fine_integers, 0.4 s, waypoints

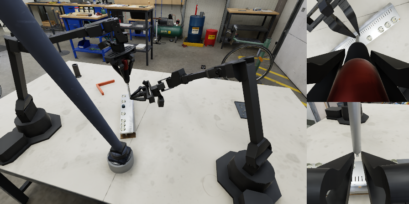R 271 47 122, -36 86 -36, 92 39 0, 9. L 264 66 252, 2 -8 -100, -94 33 -4, 34. Camera -310 -211 571, 77 20 -60, 26 -97 1
27080,4686,12196,-11199,-16881,-7699,937,26409,6647,25177,18033,-25317,1116,3429

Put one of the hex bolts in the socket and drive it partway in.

26922,4659,11084,-11399,-17049,-7568,937,26248,6620,25593,17863,-25440,1144,2411
